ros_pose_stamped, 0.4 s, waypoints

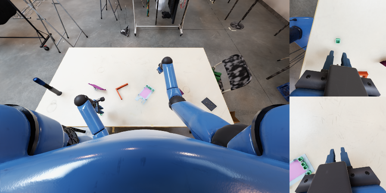R 717 -152 110, 41 4 -91, 54 -81 21, 21. L 344 353 67, 5 -13 -99, 95 32 1, 27. Base. Head 0 63. Camera 93 0 822, 45 0 -89, 0 -100 0
right_pose: {position: {x: 0.7175, y: -0.1516, z: 0.1097}, orientation: {x: 0.930, y: 0.301, z: 0.206, w: 0.047}}
right_gripper: {position: 0.0208}
left_pose: {position: {x: 0.3442, y: 0.3530, z: 0.0672}, orientation: {x: 0.581, y: 0.811, z: -0.039, w: 0.059}}
left_gripper: {position: 0.0272}
base: {forward: 0.0000, left: 0.0000, turn_left: 0.000}
head: {pan: 0.000, tilt: 1.104}

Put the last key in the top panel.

right_pose: {position: {x: 0.7176, y: -0.1515, z: 0.1096}, orientation: {x: 0.930, y: 0.301, z: 0.206, w: 0.047}}
left_pose: {position: {x: 0.3331, y: 0.3697, z: 0.0612}, orientation: {x: 0.512, y: 0.859, z: -0.003, w: -0.001}}
base: {forward: -0.0001, left: 0.0000, turn_left: 0.000}
head: {pan: 0.002, tilt: 1.104}
